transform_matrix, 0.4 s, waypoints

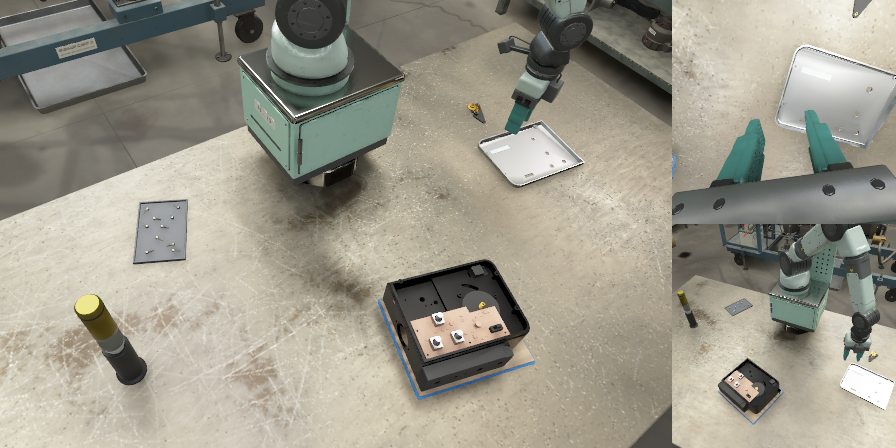R 249 334 148, 1 0 -100, -31 95 0, 44. Camera 662 -489 829, -46 40 -80, 57 82 8
matrix: -0.951 -0.308 0.006 0.249 -0.308 0.951 -0.002 0.334 -0.005 -0.004 -1.000 0.148; gripper: 0.044

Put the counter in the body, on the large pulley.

matrix: -0.870 -0.494 0.005 0.119 -0.494 0.870 0.000 0.425 -0.004 -0.002 -1.000 0.103
